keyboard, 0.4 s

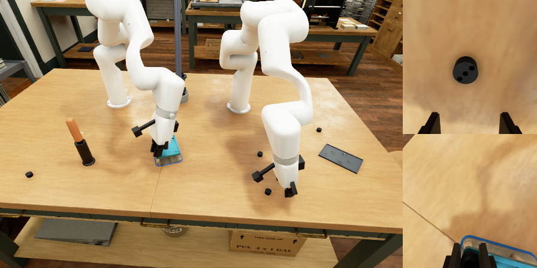R -163 584 608, -29 94 -18, -53 0 85, 20. L 296 630 482, 24 97 3, -13 0 99, 64. Camera 1427, 0 64 77, 100 -1 0

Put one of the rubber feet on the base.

R> f7 w1 x20
